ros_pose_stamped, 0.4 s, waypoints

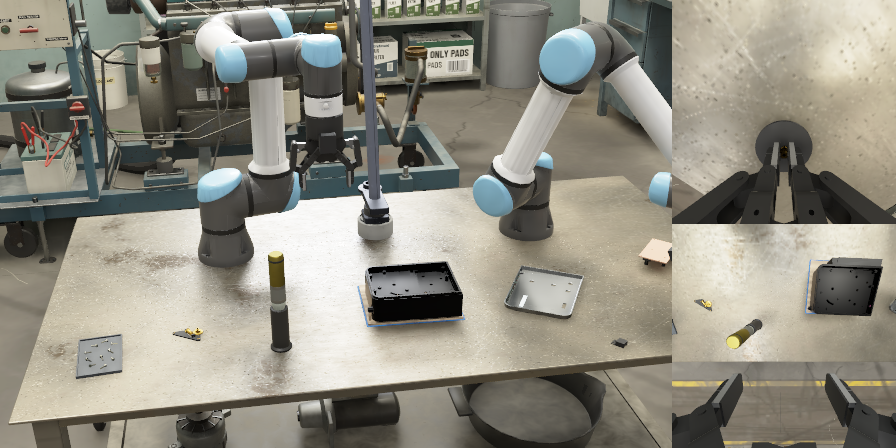R 527 -194 383, 0 0 -100, 0 100 0, 85. L 568 668 37, 0 0 -100, -71 71 0, 8. Camera 2127 -376 1045, -90 11 -43, 14 99 -3
right_pose: {position: {x: 0.5272, y: -0.1941, z: 0.3830}, orientation: {x: 0.000, y: 1.000, z: 0.001, w: 0.002}}
right_gripper: {position: 0.0852}
left_pose: {position: {x: 0.5678, y: 0.6676, z: 0.0372}, orientation: {x: 0.383, y: -0.924, z: -0.002, w: 0.001}}
left_gripper: {position: 0.0077}

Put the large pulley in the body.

right_pose: {position: {x: 0.5272, y: -0.1941, z: 0.3830}, orientation: {x: 0.000, y: 1.000, z: 0.002, w: 0.002}}
left_pose: {position: {x: 0.5582, y: 0.6278, z: 0.0794}, orientation: {x: 0.401, y: -0.916, z: -0.002, w: -0.001}}
left_gripper: {position: 0.0003}
